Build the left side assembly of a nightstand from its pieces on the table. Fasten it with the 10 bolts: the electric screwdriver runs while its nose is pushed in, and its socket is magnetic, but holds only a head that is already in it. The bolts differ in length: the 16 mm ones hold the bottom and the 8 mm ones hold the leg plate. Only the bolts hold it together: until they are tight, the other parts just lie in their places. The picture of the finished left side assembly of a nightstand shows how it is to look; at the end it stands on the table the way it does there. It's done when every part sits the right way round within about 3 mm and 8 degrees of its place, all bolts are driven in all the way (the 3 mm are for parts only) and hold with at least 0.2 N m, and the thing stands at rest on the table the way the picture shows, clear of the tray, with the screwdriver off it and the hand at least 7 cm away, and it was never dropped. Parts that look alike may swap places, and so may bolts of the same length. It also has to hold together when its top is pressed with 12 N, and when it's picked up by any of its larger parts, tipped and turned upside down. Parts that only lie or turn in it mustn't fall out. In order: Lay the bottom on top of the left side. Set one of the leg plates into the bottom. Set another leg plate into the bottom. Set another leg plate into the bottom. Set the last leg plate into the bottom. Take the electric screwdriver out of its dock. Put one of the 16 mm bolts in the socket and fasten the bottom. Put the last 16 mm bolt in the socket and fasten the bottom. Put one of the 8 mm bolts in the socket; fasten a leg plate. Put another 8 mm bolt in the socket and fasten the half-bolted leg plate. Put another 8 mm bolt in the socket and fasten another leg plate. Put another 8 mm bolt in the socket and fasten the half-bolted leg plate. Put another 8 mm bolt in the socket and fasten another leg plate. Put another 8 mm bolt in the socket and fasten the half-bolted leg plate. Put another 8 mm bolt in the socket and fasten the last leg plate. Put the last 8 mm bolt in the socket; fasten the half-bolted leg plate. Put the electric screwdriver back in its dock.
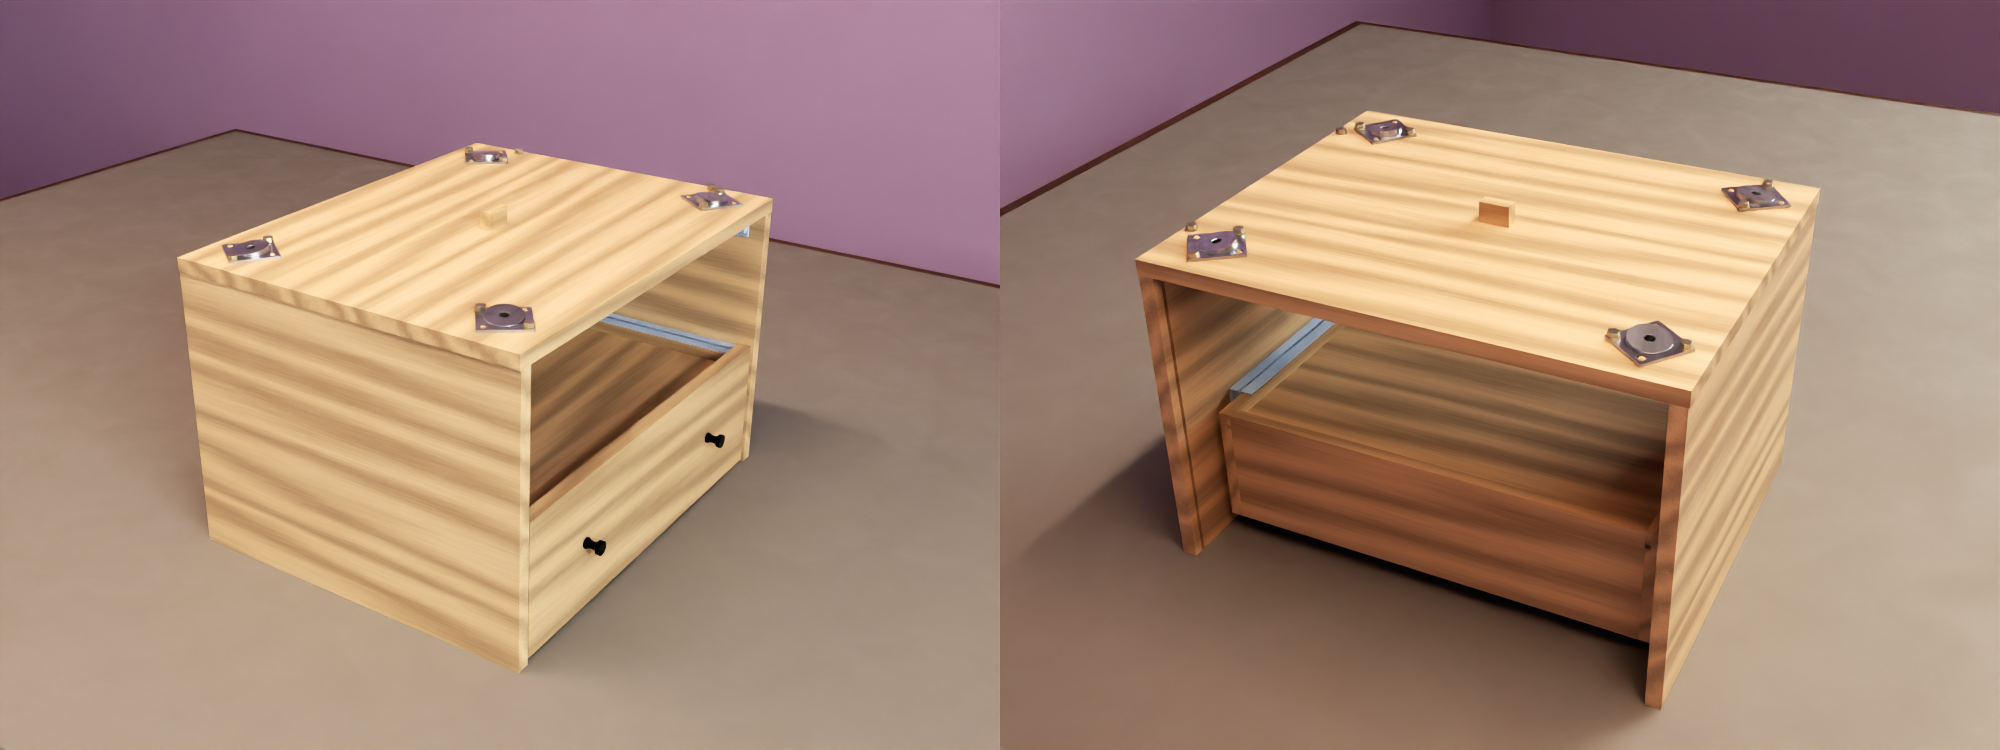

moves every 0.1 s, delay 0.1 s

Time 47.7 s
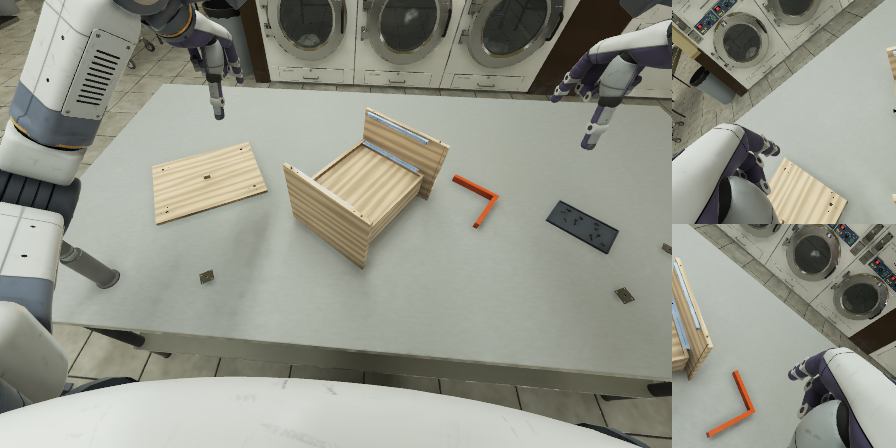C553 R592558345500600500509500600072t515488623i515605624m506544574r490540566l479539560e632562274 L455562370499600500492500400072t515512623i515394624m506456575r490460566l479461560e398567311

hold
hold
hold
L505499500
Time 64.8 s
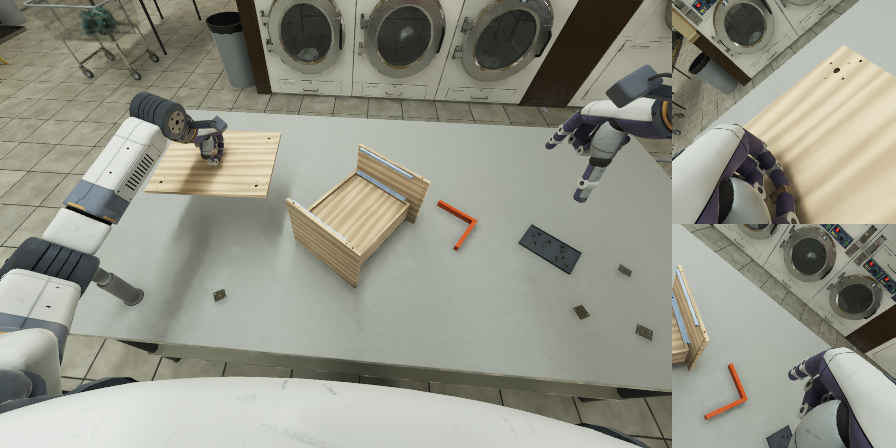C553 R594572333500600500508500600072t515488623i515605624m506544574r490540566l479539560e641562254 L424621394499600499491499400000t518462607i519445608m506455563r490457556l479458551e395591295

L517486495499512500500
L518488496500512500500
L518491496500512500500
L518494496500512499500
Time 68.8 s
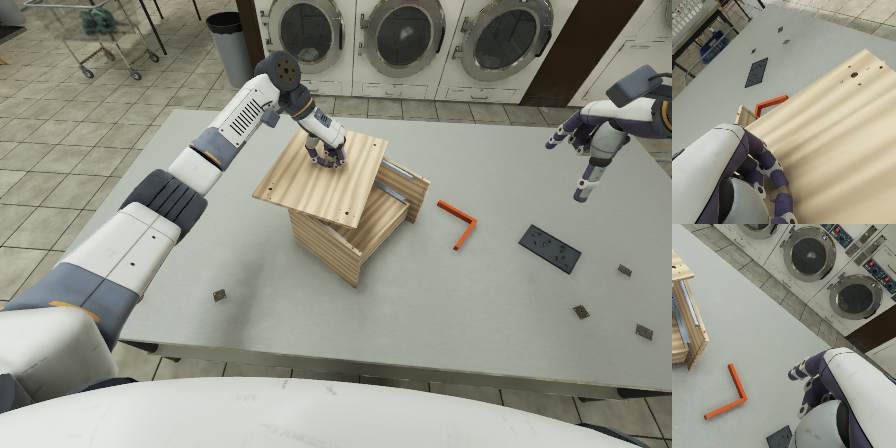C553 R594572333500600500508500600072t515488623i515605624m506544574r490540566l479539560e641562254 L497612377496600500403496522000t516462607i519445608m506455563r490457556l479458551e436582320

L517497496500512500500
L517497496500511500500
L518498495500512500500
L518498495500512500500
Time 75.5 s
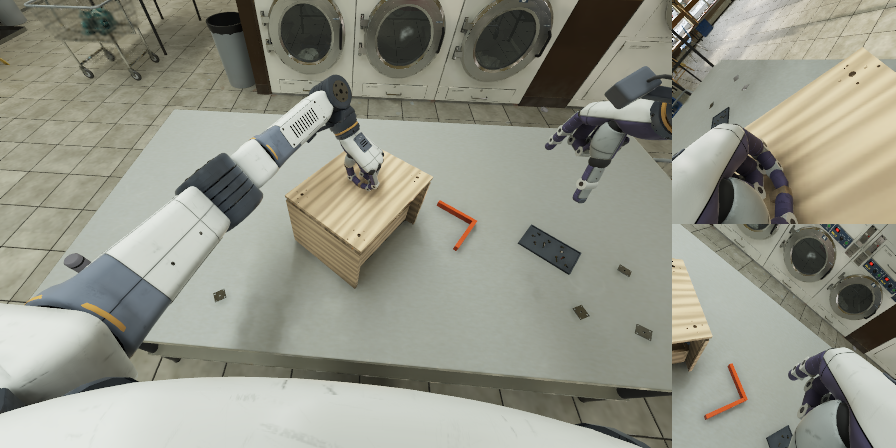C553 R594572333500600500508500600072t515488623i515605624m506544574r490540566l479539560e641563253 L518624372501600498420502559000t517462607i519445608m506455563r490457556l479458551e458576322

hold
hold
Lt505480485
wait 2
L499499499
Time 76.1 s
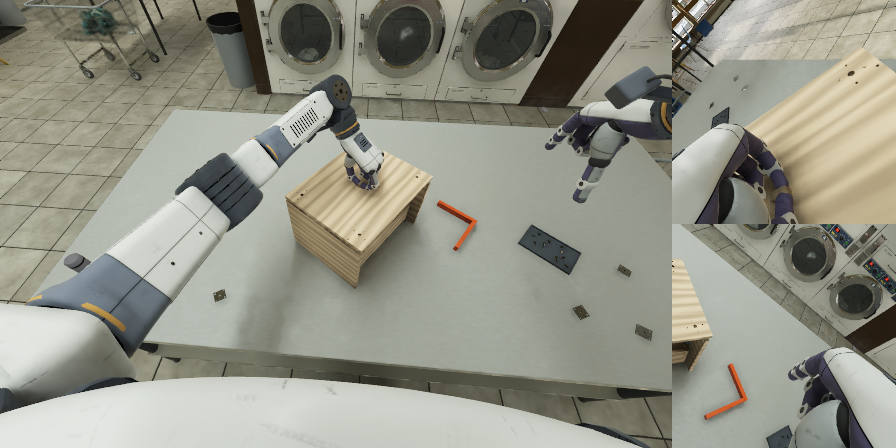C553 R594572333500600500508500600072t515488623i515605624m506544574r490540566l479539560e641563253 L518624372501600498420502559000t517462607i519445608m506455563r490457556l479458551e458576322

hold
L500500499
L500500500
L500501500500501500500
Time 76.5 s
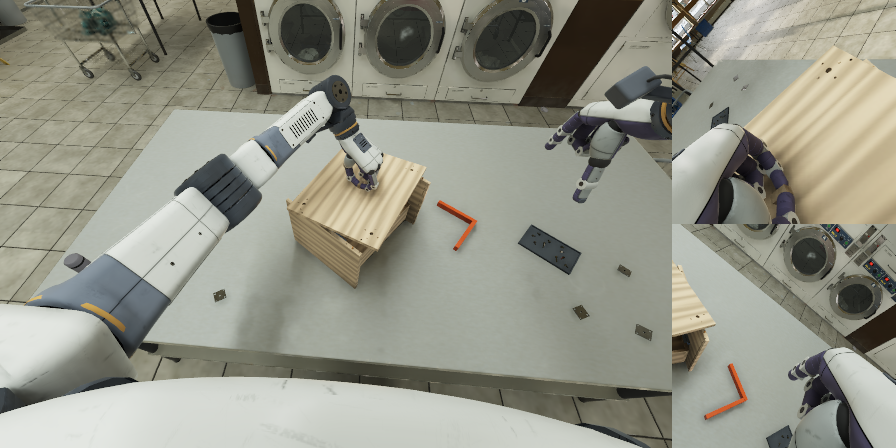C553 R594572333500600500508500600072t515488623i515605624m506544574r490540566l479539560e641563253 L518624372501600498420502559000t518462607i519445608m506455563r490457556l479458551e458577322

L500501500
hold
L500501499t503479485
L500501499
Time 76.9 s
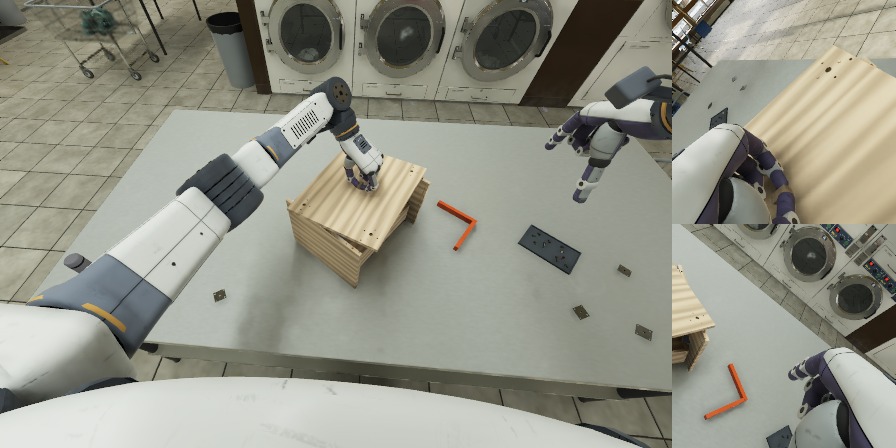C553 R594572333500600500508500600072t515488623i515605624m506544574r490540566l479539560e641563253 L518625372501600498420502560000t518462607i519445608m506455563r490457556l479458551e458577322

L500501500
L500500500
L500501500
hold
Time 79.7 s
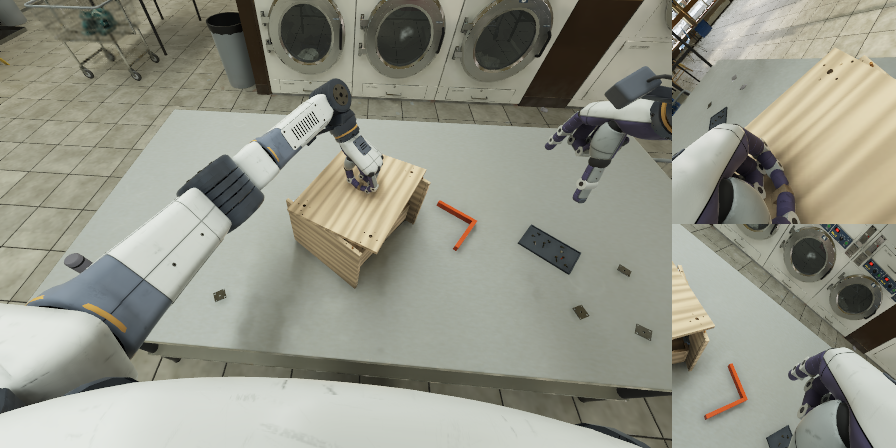C553 R594572333500600500508500600072t515488623i515605624m506544574r490540566l479539560e641563254 L518626372501600498420501560000t518462607i519445608m506455563r490457556l479458551e459577322

L500490500
L501488500501501500500
L501492500501503500500
L500496500501504500500
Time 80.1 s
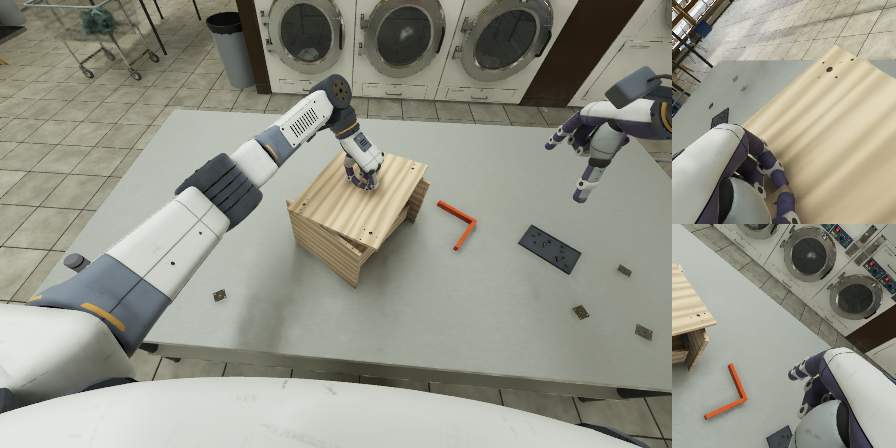C553 R594572333500600500508500600072t515488623i515605624m506544574r490540566l479539560e641562253 L518623372501600499420501560000t518462607i519445608m506455563r490457556l479458551e458576322

L500499500500505500500
L500499500501505501500
L500499499501504501500e504493501
Re499501501 L500499499501504501500
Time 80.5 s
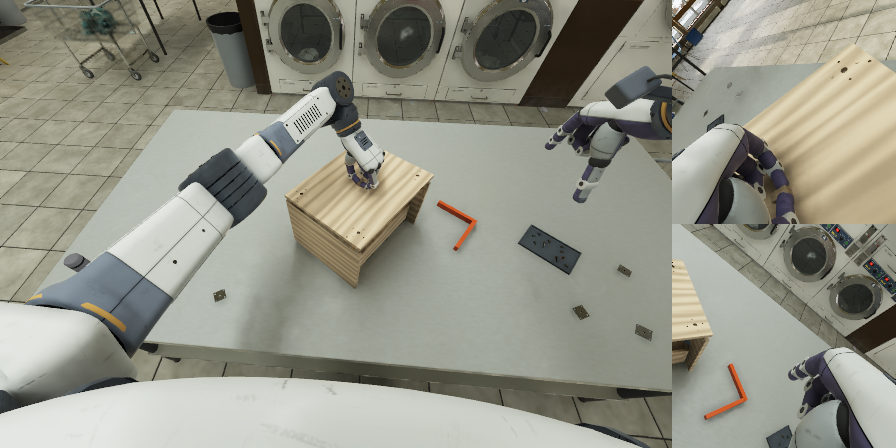C553 R594572333500600500508500600072t515488623i515605624m506544574r490540566l479539560e641562253 L518623372500600500424500565000t517462607i519445608m506455563r490457556l479458551e460574323

L500499499501504500500e504492502
L500499499500504500500
R500499500 L500498501500503500500
L501499500501504501500e504494502
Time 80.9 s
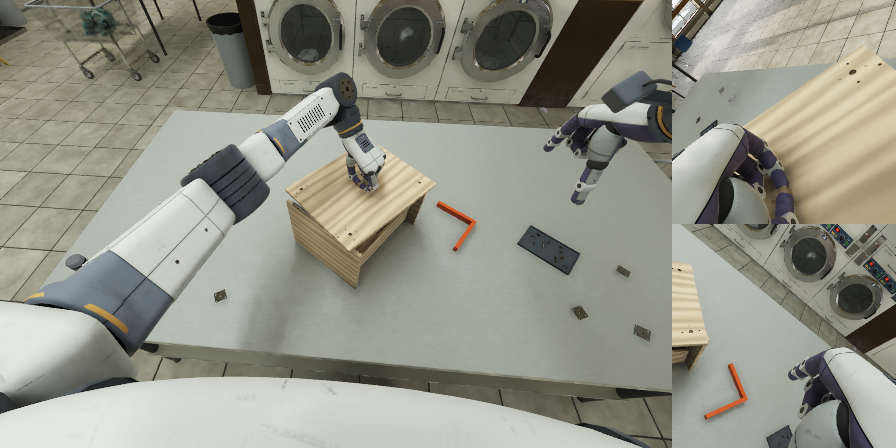C553 R594573333500600500508500600072t515488623i515605624m506544574r490540566l479539560e641563253 L518624372499600501427499569000t517462607i519445608m506455563r490457556l479458551e462572323

L501499500501504501500
L500499500501504501500
L500500500
L500502499500501500500e501496500
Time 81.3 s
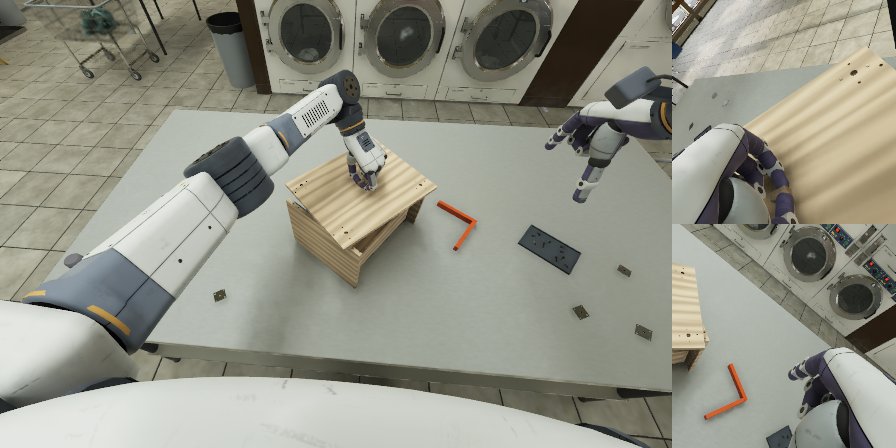C553 R594572333500600500508500600072t515488623i515605624m506544574r490540566l479539560e641563254 L518623372498600501432498573000t517462607i519445608m506455563r490457556l479458551e464569323

hold
hold
hold
hold
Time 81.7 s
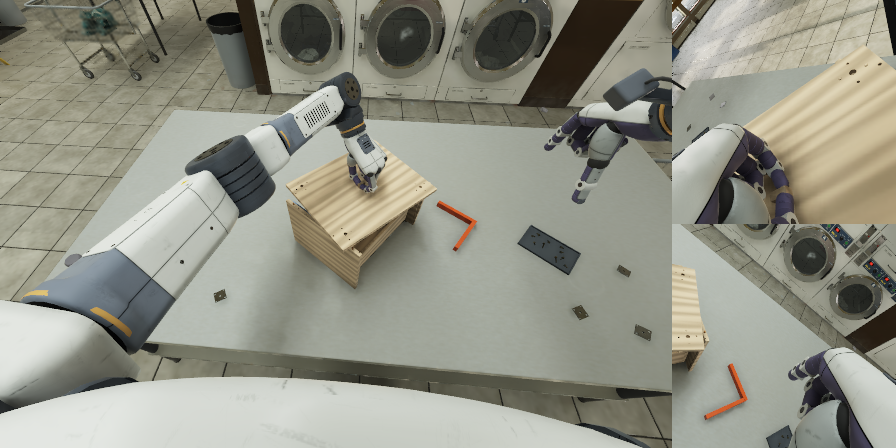C553 R594573333500600500508500600072t515488623i515605624m506544574r490540566l479539560e641563254 L518625372498600502432498574000t517462607i519445608m506455563r490457556l479458551e465569323

hold
hold
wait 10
L500498500500499500500
L500498500500498500500
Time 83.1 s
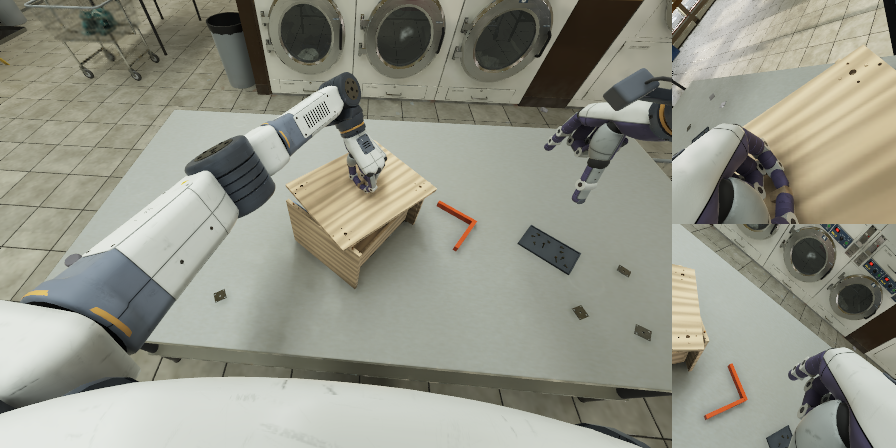C553 R594573333500600500508500600072t515488623i515605624m506544574r490540566l479539560e641563254 L518625372498600501432498574000t517462607i519445608m506455563r490457556l479458551e465569323

L500499500500496500500e491500502
L500499500500496500500
L499498500500496499500
L500498500500496499500
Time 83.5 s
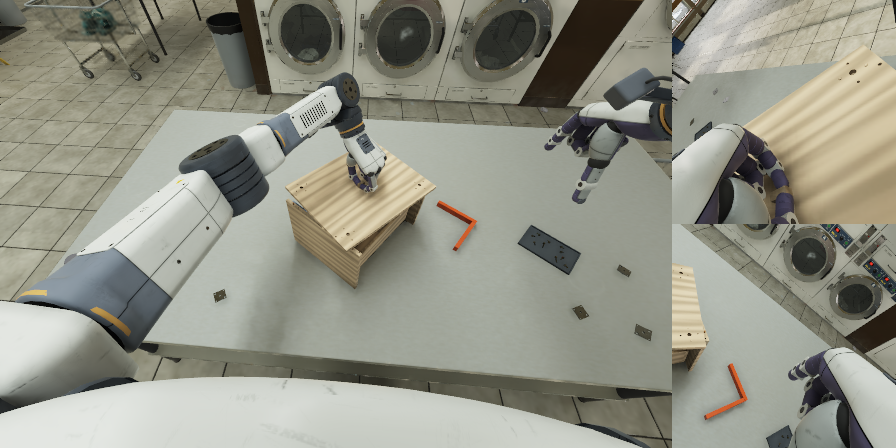C553 R594573333500600500508500600072t515488623i515605624m506544574r490540566l479539560e641563254 L518625372498600501430498571000t517462607i519445608m506455563r490457556l479458551e462569324

L500499499500495500500
L500499499500495500500
L499499500500496500500
L500498500500496500500
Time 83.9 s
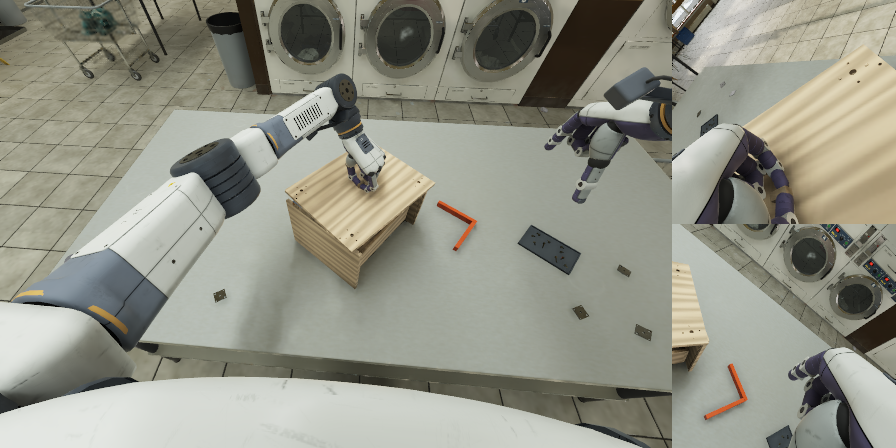C553 R594573333500600500508500600072t515488623i515605624m506544574r490540566l479539560e641563254 L518625372498600501425498566000t517462607i519445608m506455563r490457556l479458551e458571324

L501498500500496500500
L500499500500496499500
L500499499500497499500
L500499499500498500500
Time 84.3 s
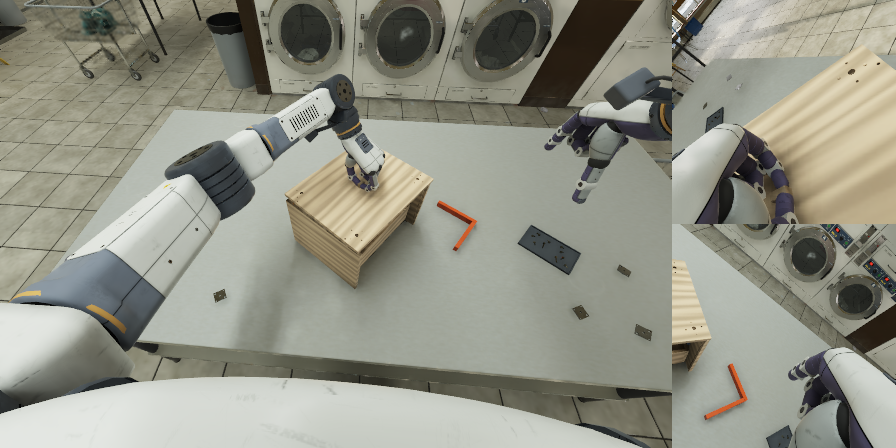C553 R594573333500600500508500600072t515488623i515605624m506544574r490540566l479539560e641563254 L518624372499600501421498561000t517462607i519445608m506455563r490457556l479458551e456572324

hold
L500499500500499500500
hold
hold
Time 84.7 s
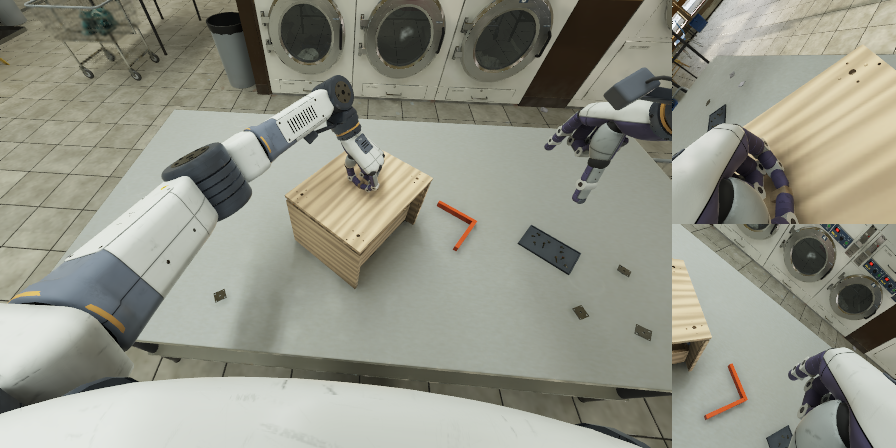C553 R594573333500600500508500600072t515488623i515605624m506544574r490540566l479539560e641563254 L518625372499600501420498560000t517462607i519445608m506455563r490457556l479458551e455572324

hold
hold
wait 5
Lt504480485
L500499500500501500500
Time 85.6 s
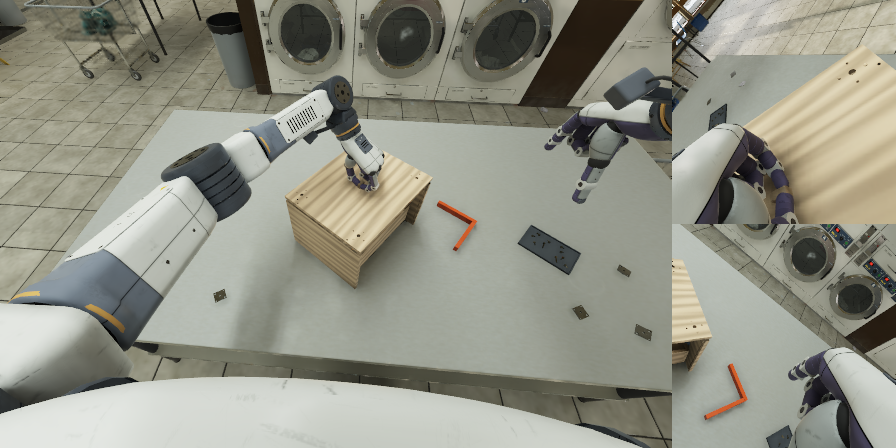C553 R594573333500600500508500600072t515488623i515605624m506544574r490540566l479539560e641563254 L518625372499600501419498559000t517462607i519445608m506455563r490457556l479458551e455572324

hold
hold
L500500499
hold
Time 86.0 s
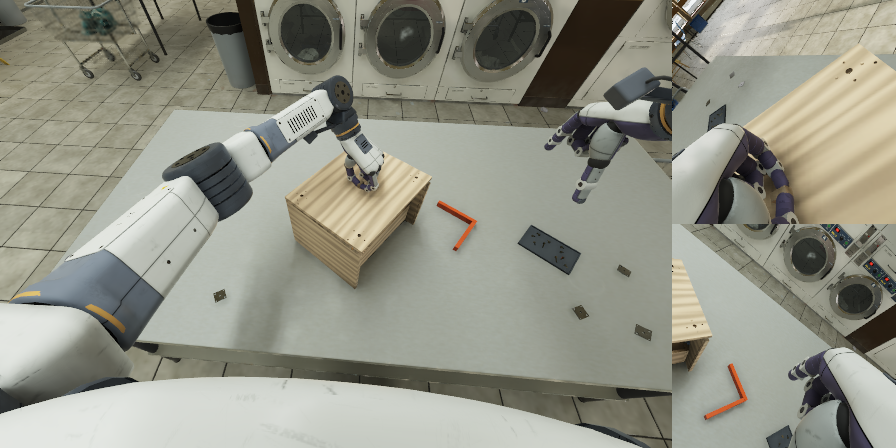C553 R594573333500600500508500600072t515488623i515605624m506544574r490540566l479539560e641563254 L518625372499600501420498560000t517462607i519445608m506455563r490457556l479458551e455572324

L500501499
L500501500
L500501500
L500501500
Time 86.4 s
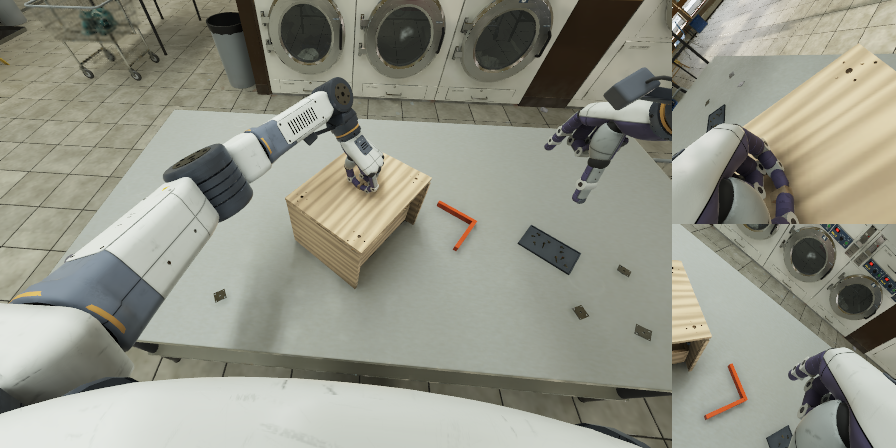C553 R594573333500600500508500600072t515488623i515605624m506544574r490540566l479539560e641563254 L518626372499600501420499560000t517462607i519445608m506455563r490457556l479458551e455573324

L500502500
L500503500
hold
hold
hold
hold
L500503500
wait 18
L500502500
L500500500
L500497500
L500495500500501500500
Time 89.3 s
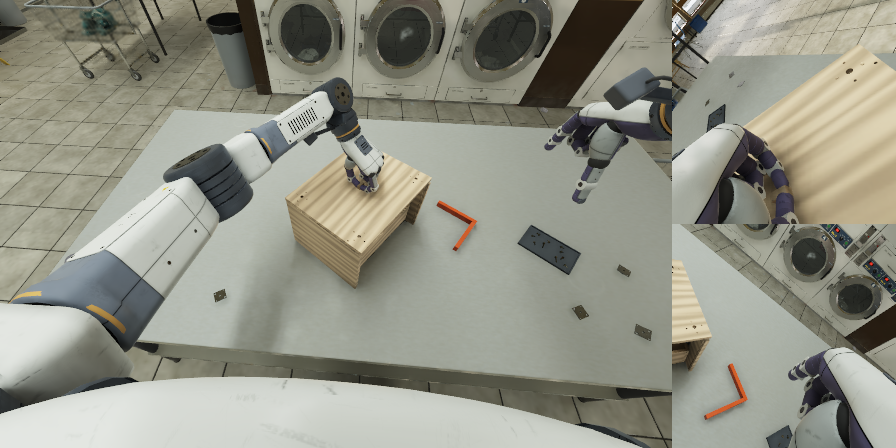C553 R594572333500600500508500600072t515488623i515605624m506544574r490540566l479539560e641563254 L518626372499600501420498560000t517462607i519445608m506455563r490457556l479458551e455573324

L500494500501502500500
hold
L500498499500501500500
hold
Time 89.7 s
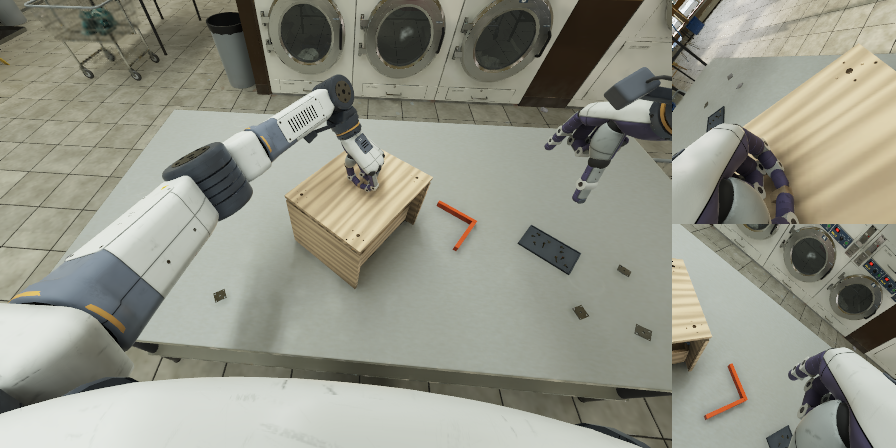C553 R594572333500600500508500600072t515488623i515605624m506544574r490540566l479539560e641563254 L518624372499600502421498561000t517462607i519445608m506455563r490457556l479458551e455572324

hold
hold
hold
hold
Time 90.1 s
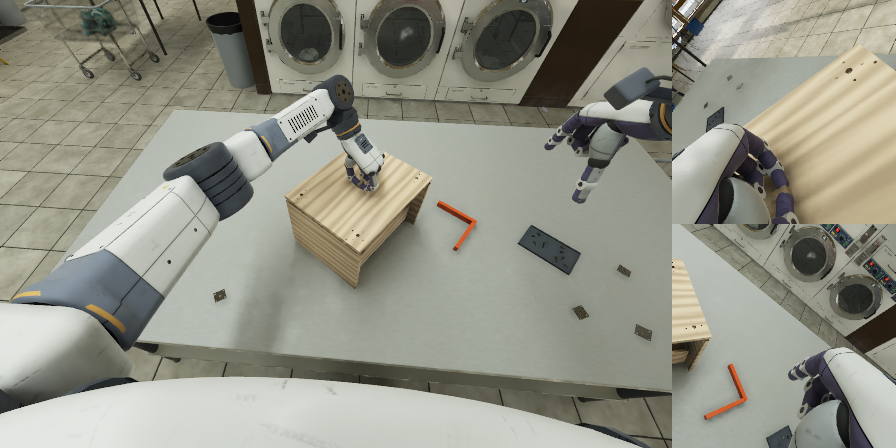C553 R594572333500600500508500600072t515488623i515605624m506544574r490540566l479539560e641563254 L518625372499600501421498562000t517462607i519445608m506455563r490457556l479458551e455572324

hold
hold
hold
hold
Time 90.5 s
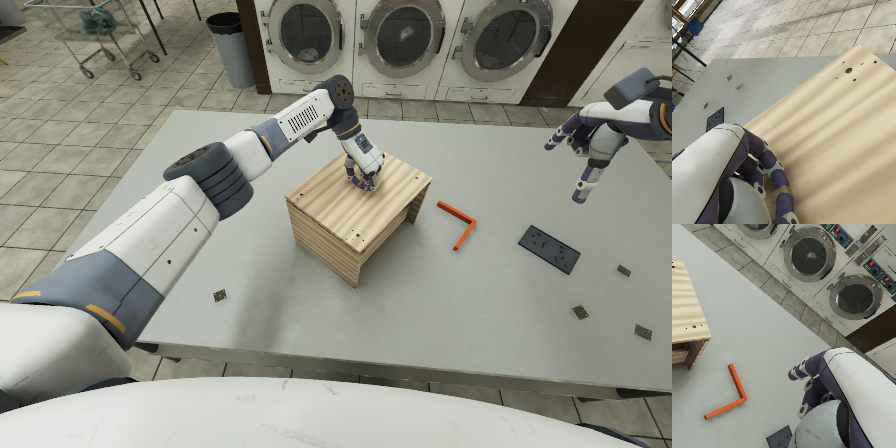C553 R594573333500600500508500600072t515488623i515605624m506544574r490540566l479539560e641563254 L518625372499600501421498562000t517462607i519445608m506455563r490457556l479458551e456572324

hold
L500499500
hold
L500500500
hold
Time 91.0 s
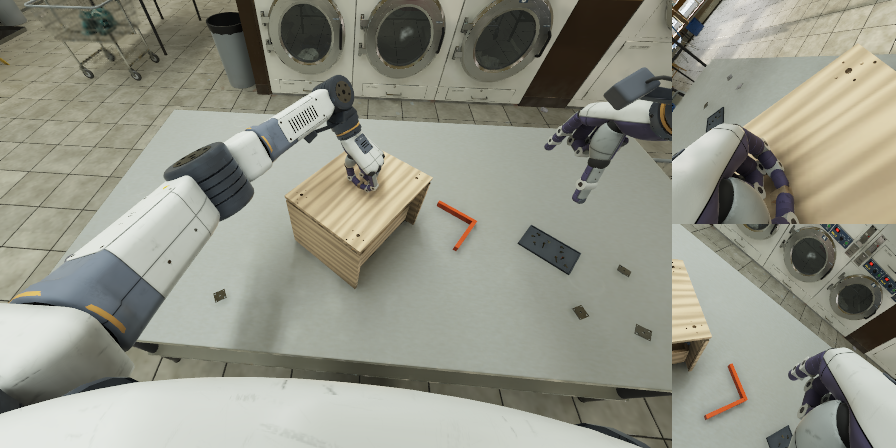C553 R594573333500600500508500600072t515488623i515605624m506544574r490540566l479539560e641563254 L518625372499600501421498562000t517462607i519445608m506455563r490457556l479458551e456572324

L500501500
L500501500
L500501500
L500500499
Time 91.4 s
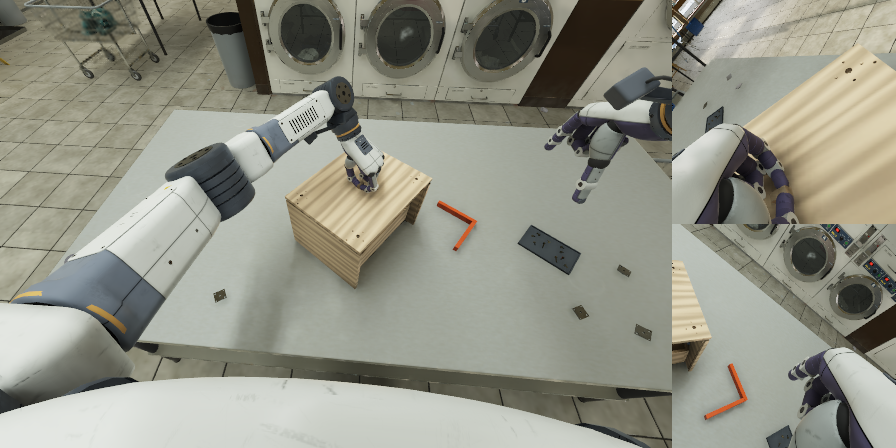C553 R594573333500600500508500600072t515488623i515605624m506544574r490540566l479539560e641563254 L518626372499600501421498562000t517462607i519445608m506455563r490457556l479458551e456572324

L500500499
L500501500
L500501500
L500501500
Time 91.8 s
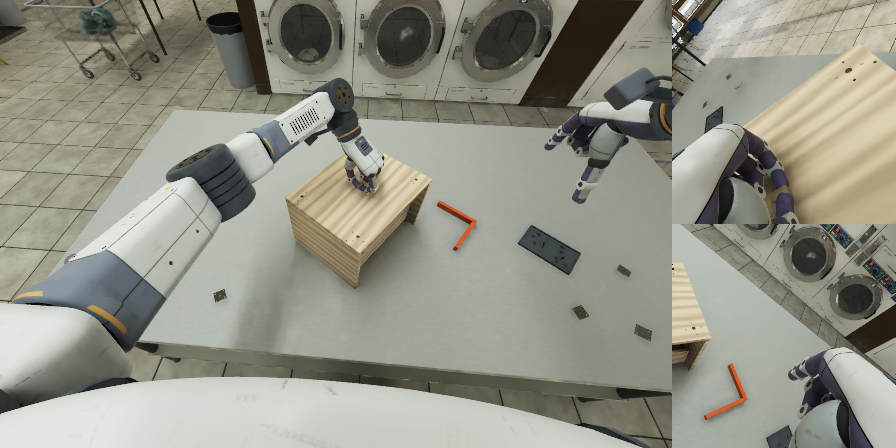C553 R594572333500600500508500600072t515488623i515605624m506544574r490540566l479539560e641563254 L518626372499600501421498562000t517462607i519445608m506455563r490457556l479458551e456573324

hold
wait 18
L500501500
L500503500
L500504500
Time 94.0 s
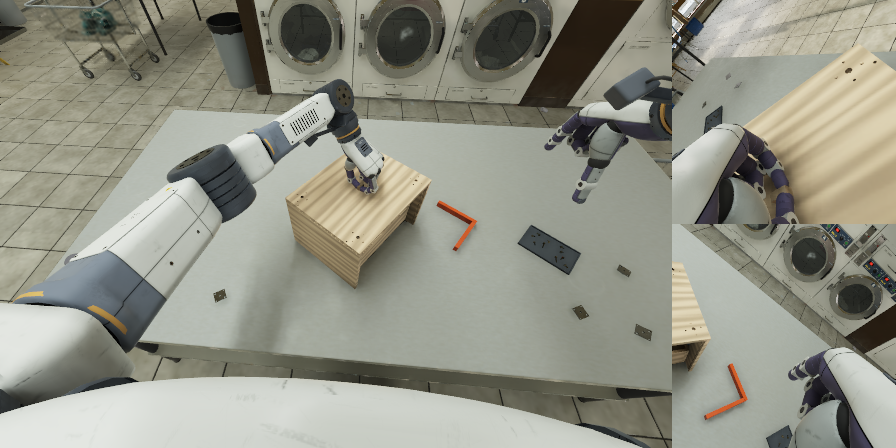C553 R594573333500600500508500600072t515488623i515605624m506544574r490540566l479539560e641563254 L518627372499600501421498562000t517462607i519445608m506455563r490457556l479458551e457573324

L500505500t503480486i503516489
L499506500t503480487i503515491
L499505500
hold
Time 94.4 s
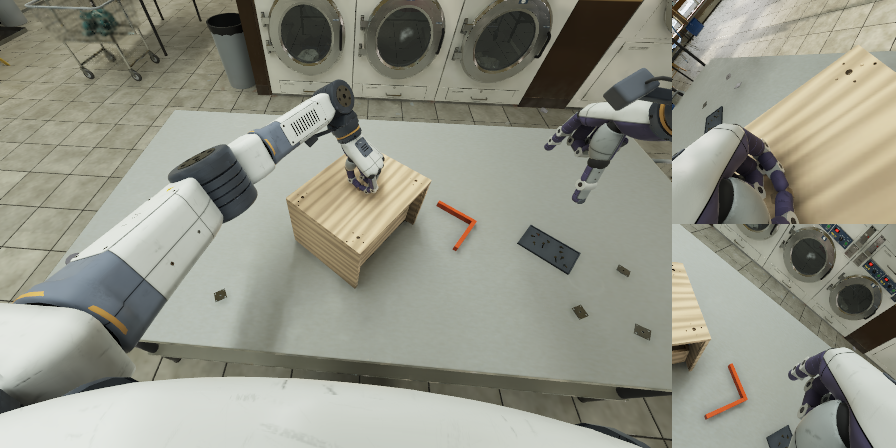C553 R594572334500600500508500600072t515488623i515605624m506544574r490540566l479539560e641563254 L519627373499600502421498562000t518461606i520448605m506455563r490457556l479458551e457573324

Lt502485491i502511494
Lt501496498i501504499
L500504501t500501500i500499500
Lt500504500i499497500
Lt500505501i499495500
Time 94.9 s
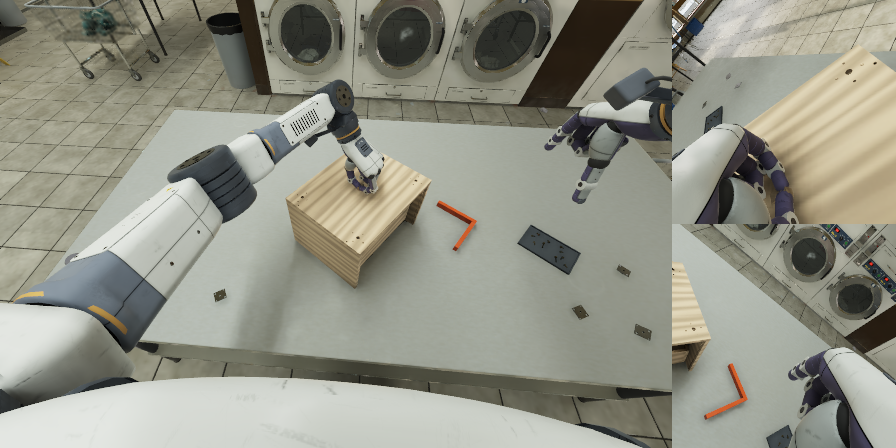C553 R594572333500600500508500600072t515488623i515605624m506544574r490540566l479539560e641563254 L518627372499600501421498562000t517462606i520447606m506455563r490457556l479458551e457573324

hold
L499499499t500502500m500500502r500501501l500501501
L499498499i500499500r500501502
Lt500507500i499493501m500501505r500502503l500501501
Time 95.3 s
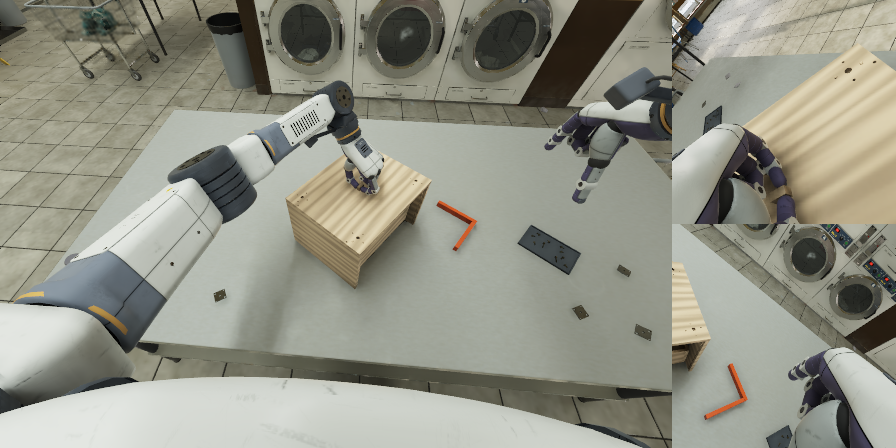C553 R594572333500600500508500600072t515488623i515605624m506544574r490540566l479539560e641563254 L518627372499600501421498562002t517466607i519442606m506455564r490457556l479459552e457573324

L501501500i499492501m500501507r500501505l500501505
L501502500i499493501m500501507r500501505
L500502500m500500505r500501506l500501505
Lm500500503l500501503
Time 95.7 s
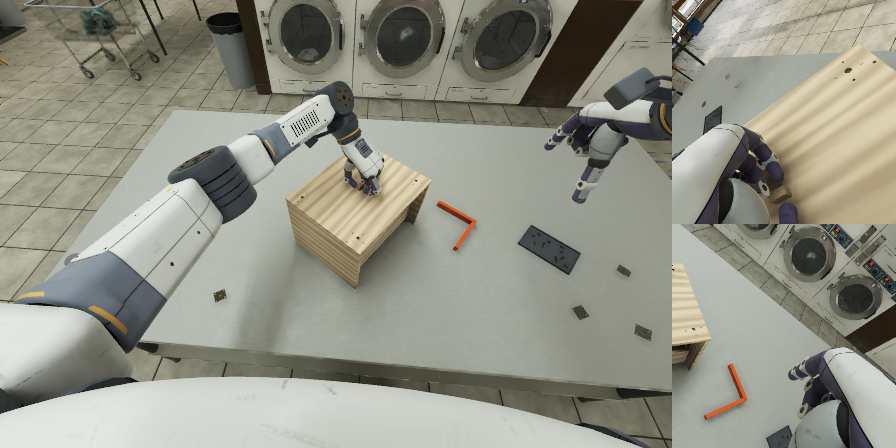C553 R594572333500600500508500600072t515488623i515605624m506544574r490540566l479539560e641563254 L518628372499600501421498562011t517472607i518435607m506457570r490459561l479460556e457573324

L500501500m500500502r500501503l500500502
Li500499501
Lr500500501l500500501
Li499499501
Le513521491
hold
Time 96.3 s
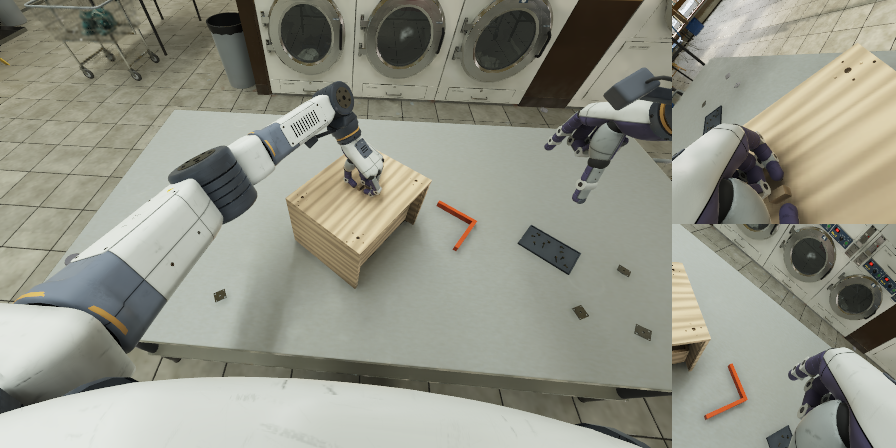C553 R594572333500600500508500600072t515488623i515605624m506544574r490540566l479539560e641563254 L518628372499600501421498562012t517473607i518434607m506457574r490460566l479461559e457573324

hold
hold
hold
hold
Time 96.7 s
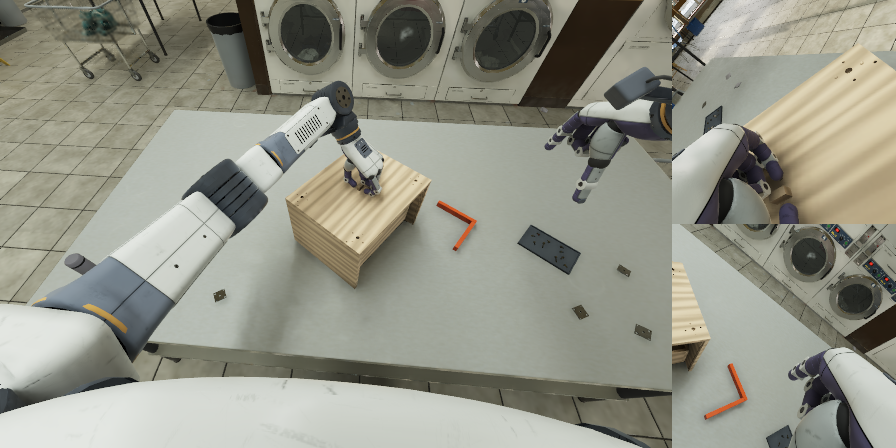C553 R594572333500600500508500600072t515488623i515605624m506544574r490540566l479539560e640563254 L518628372499600501421498562012t517473607i517433607m506457574r490460566l479461560e460578322

hold
Li500500501
hold
hold
hold
hold
hold
hold
hold
hold
hold
hold
hold
hold
hold
hold
hold
hold
hold
hold
hold
hold
Li499500501
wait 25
Li500500501
hold
hold
hold
hold
hold
hold
hold
hold
hold
hold
Li500499500
hold
Li499499500
hold
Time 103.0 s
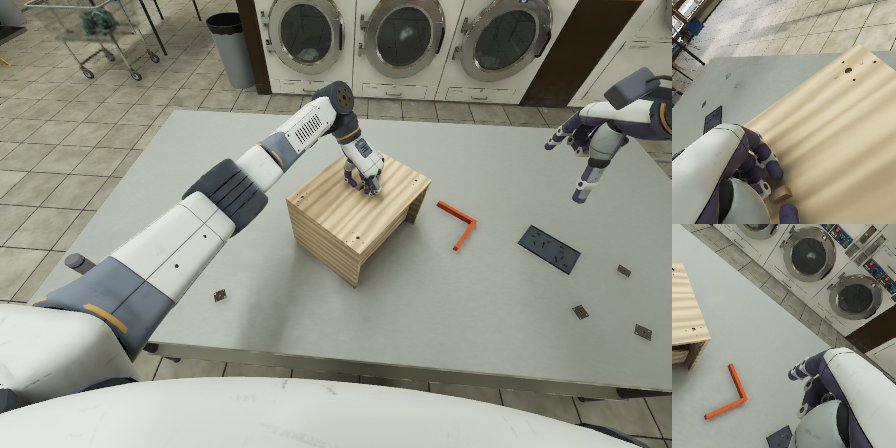C553 R594572333500600500508500600072t515488623i515605624m506544574r490540566l479539560e641563254 L518628372499600501421498562013t517473607i517433607m506457574r490460566l479461560e460578322

hold
hold
hold
hold
Li500500501
hold
hold
hold
hold
Li499500501
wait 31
R501501501500501501500t500506502i500488502 L499500500t499507501i498492501
R503505503499503501500t500512501i500483498 L499493500t499509500i498488501
R506511505499505502500i500485496 L500484500i498488501
R512519509499509504500t500510499i500487486 L501479500i499496499
R518527512499513506500t500509494i501488485 L501481500i500501499
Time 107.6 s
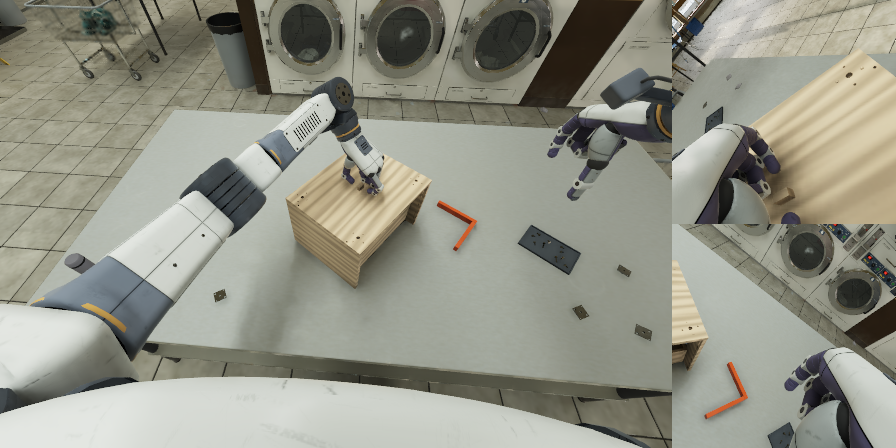C553 R595575334498600499512501599052t515498625i515588622m506544574r490540566l479539560e641564253 L518624372499600501421498562026t517481607i516423609m506457574r490460566l479461560e459578322

R523534514499517506500t500512488i501491489 L501488500i501503499
R525538513499518505500t501512484i501497496
R527542511499519505500t501510489i500502500 Li500501500
R528543509499519504500t499506498i501494498m500500499r500500499l500500499
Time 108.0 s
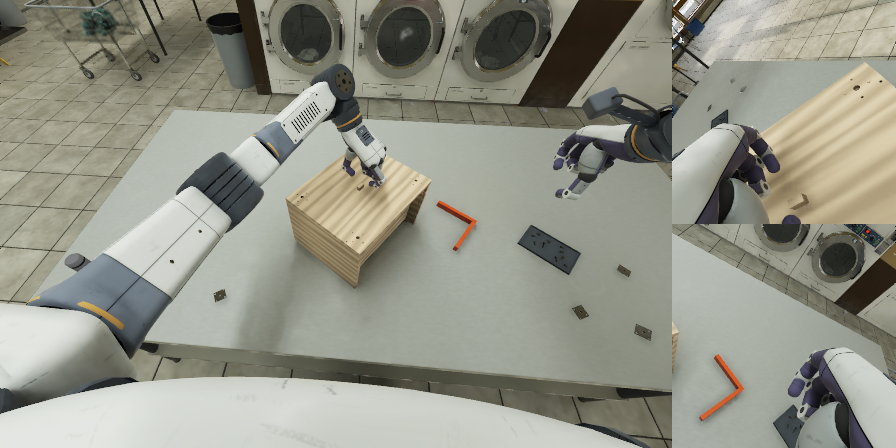C553 R603588340490599499533504594032t516513613i516576608m506544574r490540566l479539560e641566250 L518619372499600501421498562026t516482607i516424608m506457574r490460566l479461560e459576323

R529544505499518503500t500511500i502487496m500500497r500500497l500500497
R531546502499518502500t500514498i502483494
R531545498499517501500t501511496i501491497m500500497r500500497l500500497
R530544495499516500500t500493497i498511503m500500502r500500502l500500502 L500500500
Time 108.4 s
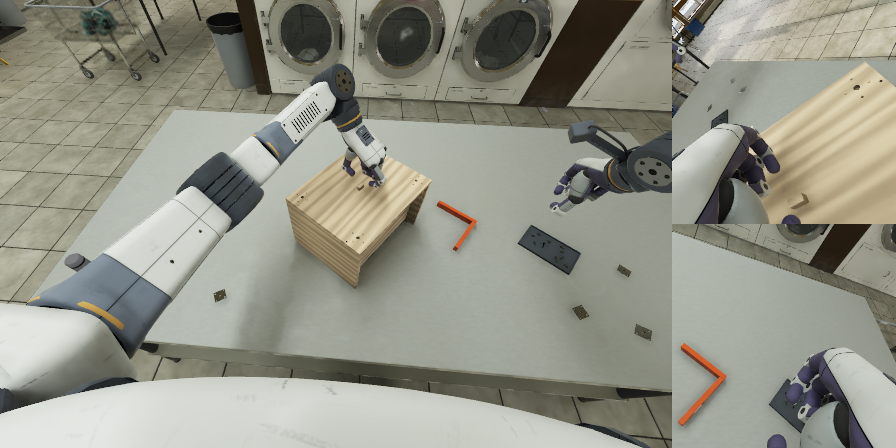C553 R615606342484599500557509582014t516525609i518565604m506544572r490540564l479539557e641568245 L518619372499600501421498562026t516482607i516424608m506457574r490460566l479461560e459576322

R531544491499516499500t500489499m500500502r500500502l500500502
R531544488499515499500m500500502
R530543485499514498500m500500501r500500501l500500501
R530542482499513497500m500500501
